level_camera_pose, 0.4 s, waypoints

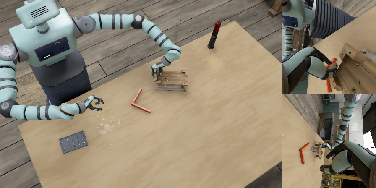R -213 1271 697, 73 68 -2, 25 -24 94, 15, tips 12 20 105, 13 59 106, 5 36 62. L 94 1398 976, -4 91 -42, 100 0 -9, 5, tips 13 -27 104, 13 -51 105, 5 -37 53. Base. Camera 1492, 0 86 52, 100 0 0
R447818424573568498525476594015t500500500i500500500m500500500 L524850494496591458600500491005t500500500i500500500m500500500 B500500500

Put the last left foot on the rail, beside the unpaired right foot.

Ri500500499 L524850494497589455600500492000t501490497i501509497
